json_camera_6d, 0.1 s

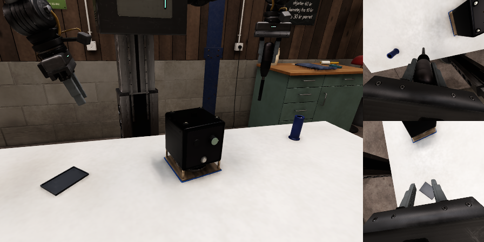R -274 -65 567, 27 81 52, 33 43 -84, 40. L 310 -225 757, -3 92 39, -97 -11 20, 35. Base. Camera 447, 2 -92 -40
{"right": {"position": [-0.274, -0.065, 0.567], "rotation": [0.905, -0.400, 0.145, 0.326, 0.432, -0.841], "gripper": 0.040}, "left": {"position": [0.310, -0.225, 0.757], "rotation": [-0.229, 0.374, -0.899, -0.973, -0.113, 0.201], "gripper": 0.035}, "base": [0.000, 0.000, 0.000]}

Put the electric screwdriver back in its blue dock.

{"right": {"position": [-0.275, -0.065, 0.567], "rotation": [0.905, -0.401, 0.145, 0.326, 0.431, -0.841], "gripper": 0.040}, "left": {"position": [0.362, -0.225, 0.776], "rotation": [-0.338, 0.360, -0.869, -0.941, -0.148, 0.305], "gripper": 0.000}, "base": [0.000, 0.000, 0.000]}
